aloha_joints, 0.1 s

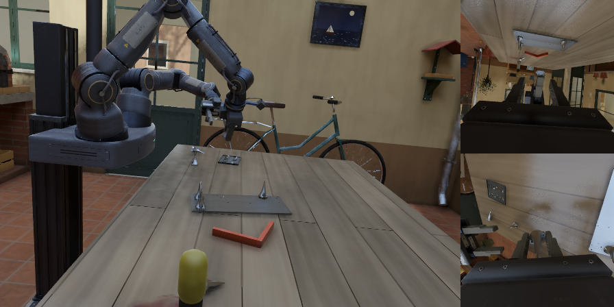R joints -37 48 -36 96 46 58 -33, 459 -4 200, -13 50 -85, 21 -83 -52, 32. L joints 72 68 78 123 -42 30 -55, 416 98 222, 25 -87 -43, 96 29 -2, 48. Torso joints 550. Base. Camera 498 -1214 415, -2 97 -23, 99 4 9
[1.260, 1.188, 1.356, 2.141, -0.736, 0.524, -0.955, 0.43, -0.649, 0.837, -0.627, 1.669, 0.798, 1.020, -0.582, 0.29, 0.550, 0.000, 0.000, 0.000]

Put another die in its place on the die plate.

[1.213, 0.921, 1.355, 2.113, -0.711, 0.651, -0.785, 0.43, -0.625, 0.942, -0.687, 1.509, 0.751, 1.063, -0.435, 0.20, 0.548, 0.000, 0.000, 0.000]
